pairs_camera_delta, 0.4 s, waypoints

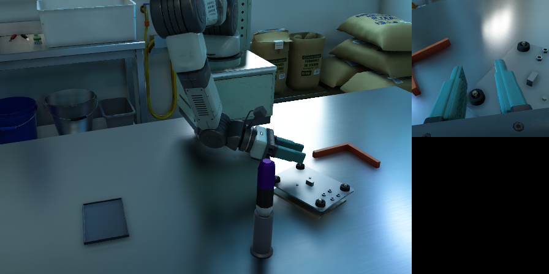R 238 42 1079, 96 27 2, -11 44 -89, 36. Camera 1364, -1 -90 -44

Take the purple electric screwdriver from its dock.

position x=-31 y=-19 z=-96 rotation rx=-0.7 ry=-23.1 rz=+16.9 grip=+25
